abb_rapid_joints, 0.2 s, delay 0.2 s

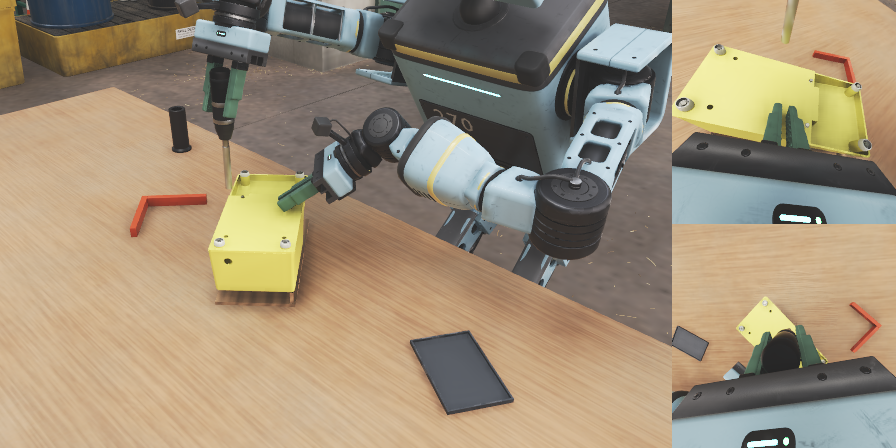R joints 140 28 -77 84 -93 98 -135, 612 -138 301, 35 6 -93, 18 -98 1, 32. L joints 111 21 -84 114 -144 61 57, 531 -87 126, 58 -58 -58, -71 -71 0, 8. Torso joints 311. Base. Camera 1160 668 656, -61 -61 -51, -71 70 0
T_ROB_R: MoveAbsJ [139.5,27.8,-77.1,83.7,-92.7,97.6,-134.9], vmax, fine, tool0;
T_ROB_R: g_MoveTo 32.4;
T_ROB_L: MoveAbsJ [111.0,20.5,-84.1,114.4,-144.1,60.7,57.4], vmax, fine, tool0;
T_ROB_L: g_MoveTo 7.8;
Set_torso [310.8];
Set_base [0.0,0.0,0.0];

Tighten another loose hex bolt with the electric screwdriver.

T_ROB_R: MoveAbsJ [139.7,41.8,-74.5,102.1,-89.2,101.8,-124.7], vmax, fine, tool0;
T_ROB_R: g_MoveTo 0.2;
T_ROB_L: MoveAbsJ [110.8,20.2,-84.6,113.8,-143.6,60.9,57.2], vmax, fine, tool0;
T_ROB_L: g_MoveTo 8.9;
Set_base [0.0,0.1,0.0];
